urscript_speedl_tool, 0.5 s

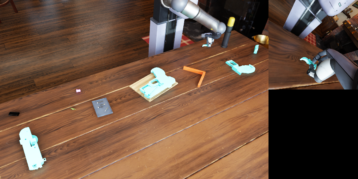R 489 831 1357, 0 100 -1, 7 1 100, 0, tips 15 32 90, 16 47 91, 5 37 54, -9 36 48. Base. Camera 884, 1 67 74, 100 -1 0

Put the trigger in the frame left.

speedl(in_tool([-0.001, -0.002, -0.032, 0.00, 0.00, 0.00]), a=5)
rq_move(255)
set_thumb([0.000, 0.000, 0.000])
set_index([0.000, 0.000, 0.000])
set_middle([0.000, 0.000, 0.000])
set_ring([0.000, 0.000, 0.000])
set_base([0.000, 0.000, 0.000])
